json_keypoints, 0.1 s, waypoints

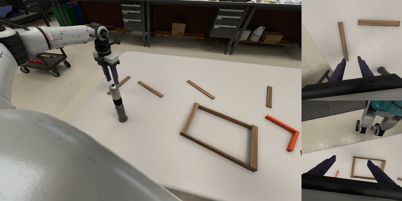R 385 -262 283, 0 0 -100, 0 100 0, 128. L 492 522 100, 0 0 -100, 0 -100 0, 48. Base. Head 32 48. Camera 137 42 547, 57 35 -74, 53 -85 0
{"right": {"points": [385.2, -262.5, 402.8, 384.4, -336.4, 282.7, 385.0, -188.4, 282.8]}, "left": {"points": [492.3, 521.9, 220.4, 492.2, 488.0, 100.4, 492.2, 556.0, 100.4]}, "base": [0.0, 0.0, 0.000], "head": [0.558, 0.838]}

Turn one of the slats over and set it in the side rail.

{"right": {"points": [384.4, -262.4, 402.6, 383.5, -336.7, 282.8, 385.3, -188.7, 282.4]}, "left": {"points": [496.1, 539.4, 198.1, 495.9, 505.8, 78.0, 496.4, 573.8, 78.2]}, "base": [-0.4, 0.0, 0.000]}
